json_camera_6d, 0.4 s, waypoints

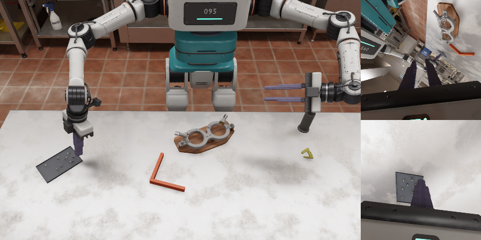R -383 120 1142, -18 77 61, 68 54 -49, 0. L 304 -92 1049, -92 -2 38, 0 100 4, 26. Base. Camera 984, 0 -67 -74
{"right": {"position": [-0.383, 0.120, 1.142], "rotation": [0.708, -0.329, 0.625, 0.683, 0.544, -0.487], "gripper": 0.000}, "left": {"position": [0.304, -0.092, 1.049], "rotation": [0.382, -0.037, 0.924, -0.003, 0.999, 0.042], "gripper": 0.026}, "base": [0.000, 0.000, 0.000]}

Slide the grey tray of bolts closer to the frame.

{"right": {"position": [-0.399, 0.125, 1.141], "rotation": [0.714, -0.306, 0.630, 0.672, 0.552, -0.494], "gripper": 0.001}, "left": {"position": [0.304, -0.092, 1.050], "rotation": [0.381, -0.036, 0.924, -0.005, 0.999, 0.041], "gripper": 0.026}, "base": [0.000, 0.000, 0.000]}
